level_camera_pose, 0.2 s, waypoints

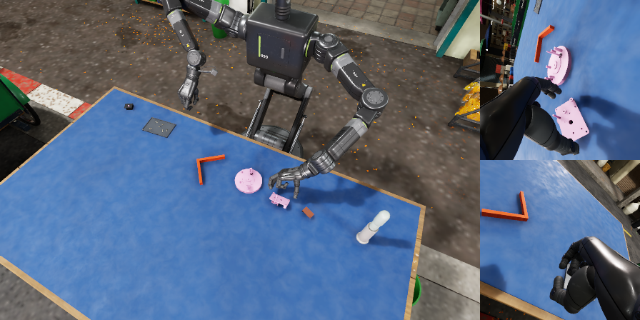R -234 921 983, 0 100 0, -48 0 -88, 5, tips 18 32 106, 18 62 108, 6 43 74, -10 40 66, -21 39 59. L 171 1012 576, -20 90 -40, 88 -1 -47, 90, tips 15 6 124, 24 -100 125, 6 -99 125, -10 -41 66, -21 -39 59. Base. Camera 1065, -1 81 59, 100 1 0
R442730496500600500452500412005t500500500i500500500m500500500r500500500l500500500 L543753394480590460588499453090t500500500i500500500m500500500r500500500l500500500 B500500500

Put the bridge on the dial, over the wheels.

Rm500500499 L543754393480590460589499454091
